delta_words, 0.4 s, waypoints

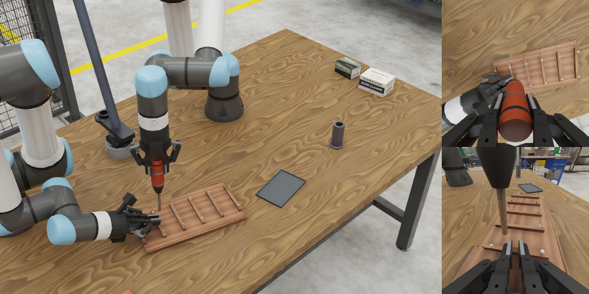R -226 1099 1033, 74 43 51, 57 0 -82, 10. L -197 928 1069, -5 100 -1, 98 5 18, 37. Camera 1140, -2 63 78, 100 2 0

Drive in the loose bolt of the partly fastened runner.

R down 3 tipaway 0 open 1 L right 41 up 6 near 51 tipnear 1 tipleft 7 close 37
